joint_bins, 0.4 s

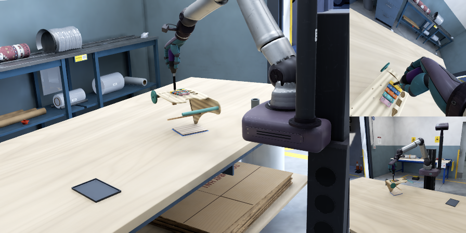R joints 13 34 -9 77 12 33 -9, 669 -187 290, 0 2 -100, 95 -31 0, 26, tips 15 25 124, 21 65 126, 4 66 125, -13 59 122, -28 61 109. Torso joints 676. Base. Camera -508 1315 622, 59 -75 -28, -80 -60 -6

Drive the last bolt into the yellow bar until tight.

136 138 130 109 129 137 123 29 128 128 128 128 128 128 128 128 128 128 128 128 128 128 128 128 128 128 128
